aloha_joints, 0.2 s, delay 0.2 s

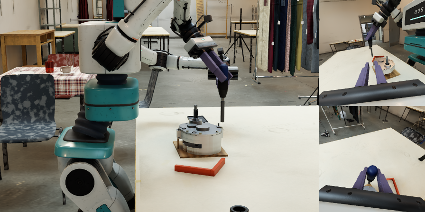R joints 139 10 -116 119 -85 90 135, 434 -129 280, 55 -44 -71, -63 -78 0, 34. L joints 56 50 -57 76 -34 81 -88, 476 139 206, -17 -96 -20, -98 17 1, 20. Torso joints 313. Base. Camera 140 -1693 519, 4 98 -21, 100 -4 -1
[0.974, 0.879, -0.995, 1.326, -0.586, 1.409, -1.536, 0.16, 2.423, 0.181, -2.016, 2.085, -1.476, 1.565, 2.357, 0.27, 0.313, 0.000, 0.000, 0.000]

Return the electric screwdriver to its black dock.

[0.973, 0.879, -0.995, 1.325, -0.587, 1.409, -1.537, 0.16, 2.492, 0.438, -2.135, 2.265, -1.544, 1.576, 2.337, 0.19, 0.314, 0.000, 0.000, 0.000]
